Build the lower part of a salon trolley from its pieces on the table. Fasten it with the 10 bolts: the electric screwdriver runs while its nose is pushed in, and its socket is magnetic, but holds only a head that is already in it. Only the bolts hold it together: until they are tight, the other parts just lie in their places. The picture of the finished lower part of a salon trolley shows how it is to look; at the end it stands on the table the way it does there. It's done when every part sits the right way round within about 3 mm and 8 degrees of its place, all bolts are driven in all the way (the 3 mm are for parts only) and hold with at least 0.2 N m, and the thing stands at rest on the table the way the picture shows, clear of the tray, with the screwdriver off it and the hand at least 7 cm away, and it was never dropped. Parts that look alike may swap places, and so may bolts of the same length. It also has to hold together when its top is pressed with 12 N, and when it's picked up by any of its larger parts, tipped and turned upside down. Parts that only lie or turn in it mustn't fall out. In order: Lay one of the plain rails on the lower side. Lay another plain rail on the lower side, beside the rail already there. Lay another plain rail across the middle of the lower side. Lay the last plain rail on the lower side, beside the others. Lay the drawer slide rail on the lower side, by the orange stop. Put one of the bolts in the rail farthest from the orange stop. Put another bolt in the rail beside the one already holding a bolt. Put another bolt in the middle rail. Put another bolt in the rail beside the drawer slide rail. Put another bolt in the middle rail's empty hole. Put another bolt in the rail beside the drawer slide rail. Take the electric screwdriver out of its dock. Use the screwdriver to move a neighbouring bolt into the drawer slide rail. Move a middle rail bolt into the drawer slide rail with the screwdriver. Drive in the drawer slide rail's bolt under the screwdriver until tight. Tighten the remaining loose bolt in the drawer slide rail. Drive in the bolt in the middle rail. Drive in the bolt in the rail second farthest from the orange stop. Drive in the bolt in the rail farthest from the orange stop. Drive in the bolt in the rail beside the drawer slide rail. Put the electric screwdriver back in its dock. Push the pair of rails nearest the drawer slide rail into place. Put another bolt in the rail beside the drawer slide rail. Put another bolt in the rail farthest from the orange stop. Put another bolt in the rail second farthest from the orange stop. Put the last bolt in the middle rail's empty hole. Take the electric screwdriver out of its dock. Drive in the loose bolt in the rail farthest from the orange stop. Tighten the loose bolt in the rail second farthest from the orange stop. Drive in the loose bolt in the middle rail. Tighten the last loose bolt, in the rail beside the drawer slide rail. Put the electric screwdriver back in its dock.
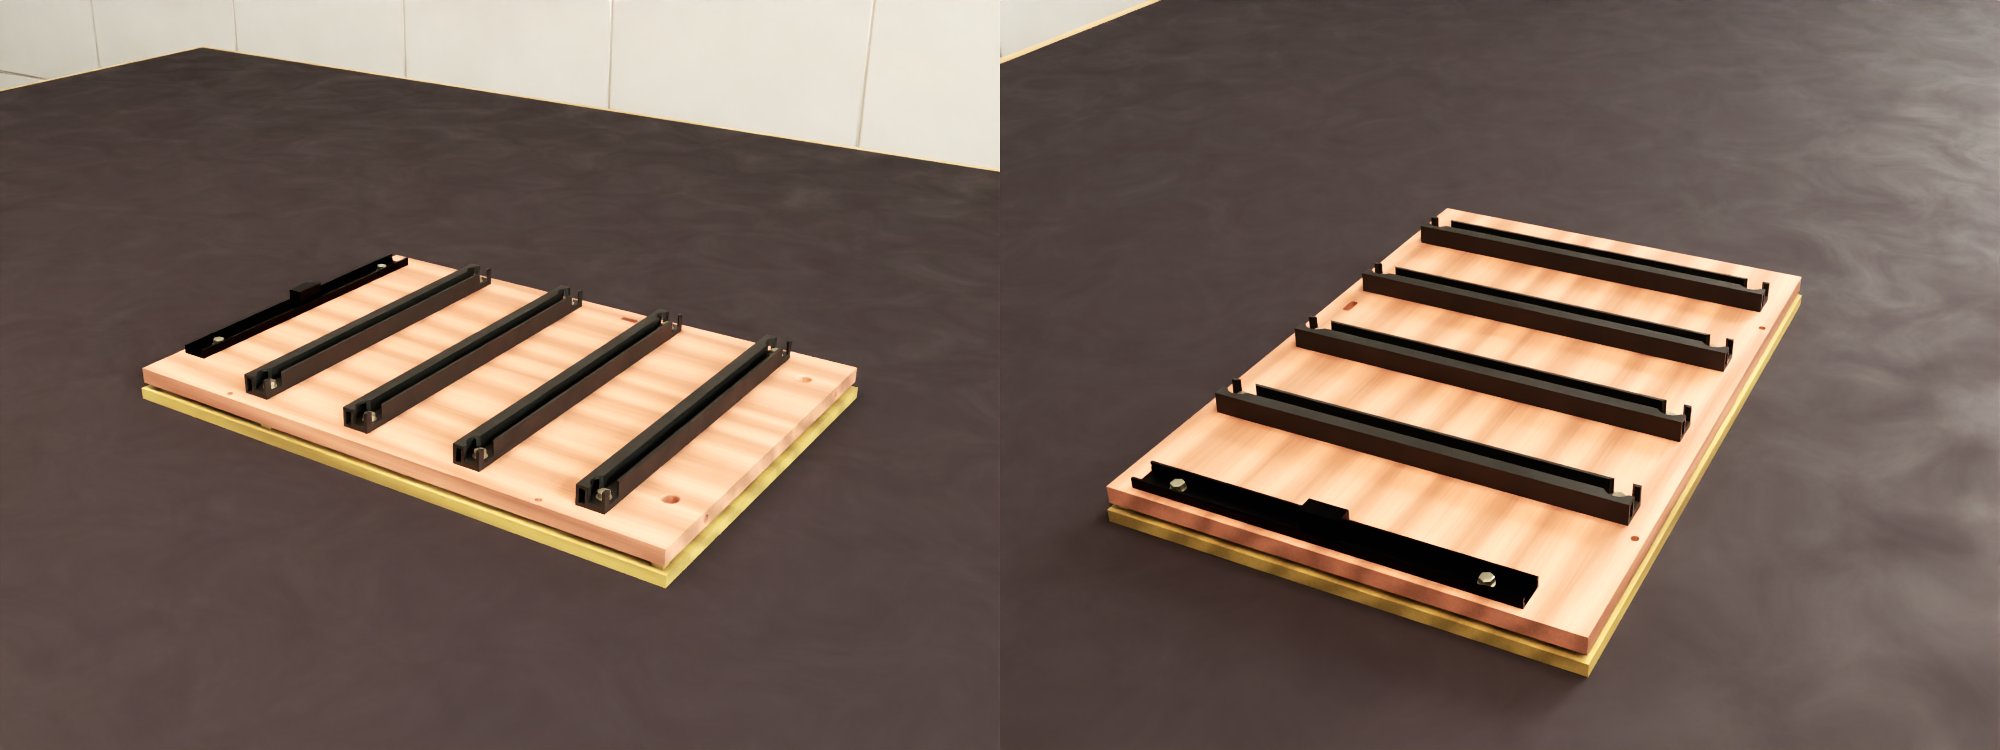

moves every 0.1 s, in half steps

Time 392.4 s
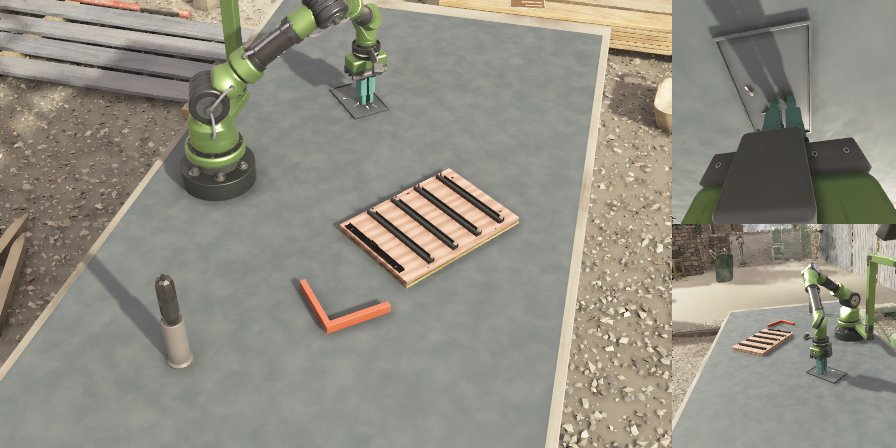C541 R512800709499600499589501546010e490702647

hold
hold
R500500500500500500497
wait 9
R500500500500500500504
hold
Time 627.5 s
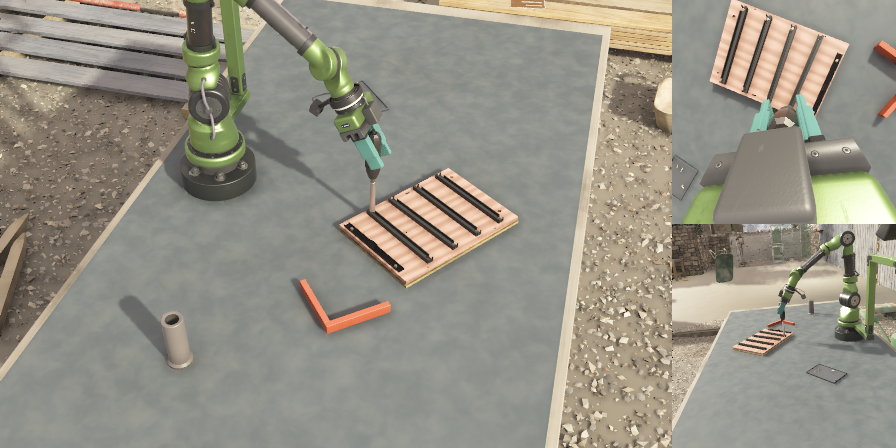C541 R518760593545588484464501407035e431669630

hold
R501504504
R504504501
R504504499
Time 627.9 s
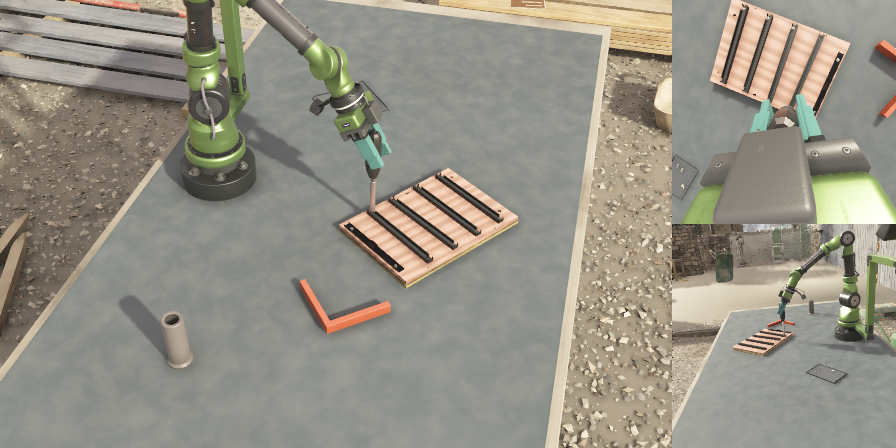C541 R518760594544588484464501407035e431669630

R503504497
R501504496
R496504495
hold
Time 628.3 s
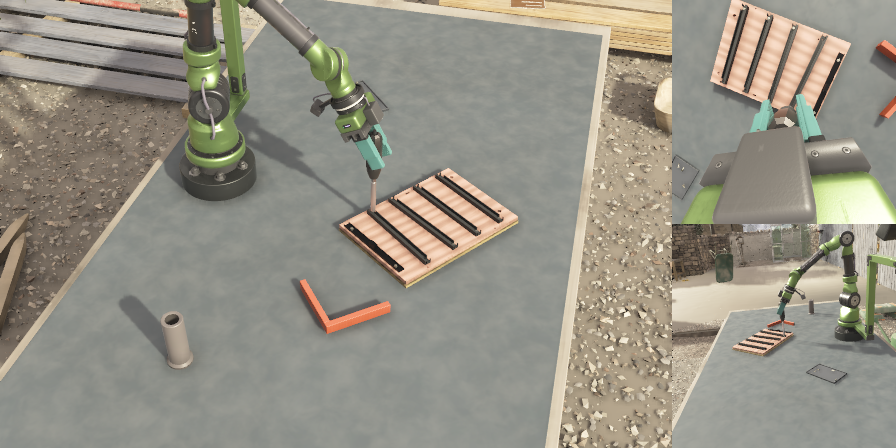C541 R518760593545588484464502407035e432669630

R497504497
R500506500
R500510500
R500514500
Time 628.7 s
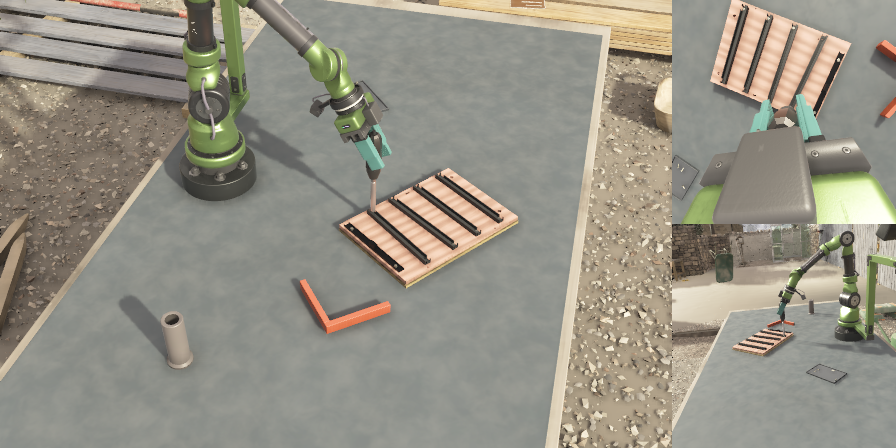C541 R518761594545588484464501407035e432669630

R499514498
R497514499
R497516499
hold
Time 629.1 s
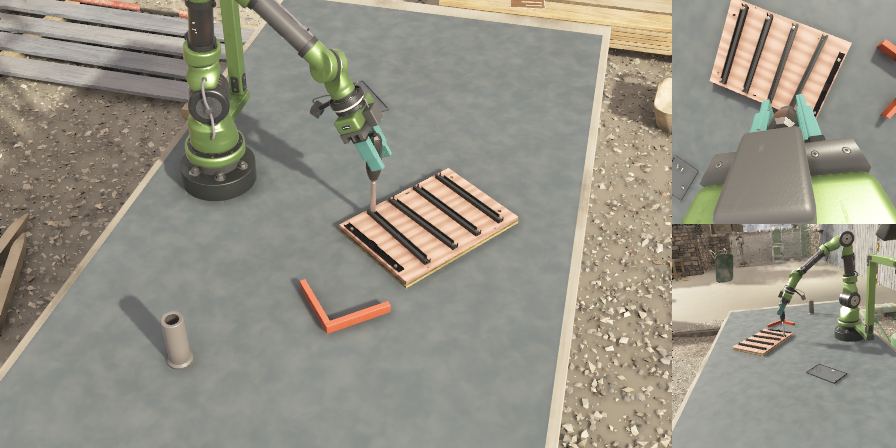C541 R518761594545588484464502407035e432669630

hold
R498518501
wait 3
R497518499
hold
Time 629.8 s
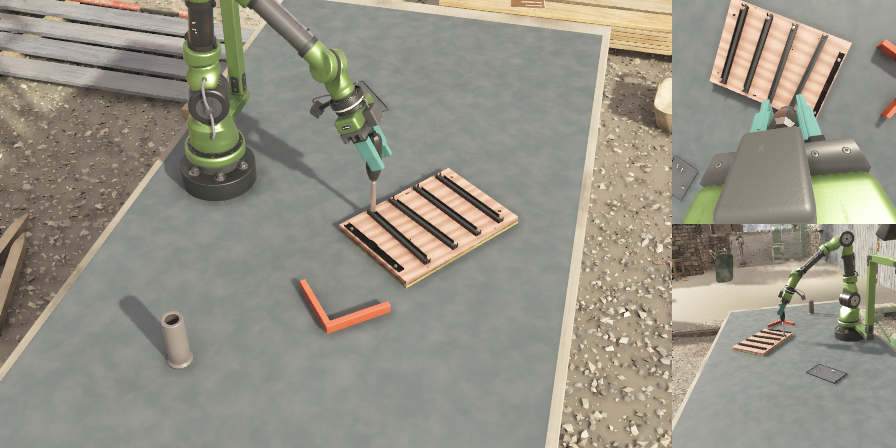C541 R518761594545588484464502407035e432669630

hold
hold
hold
R496514501
R496510501
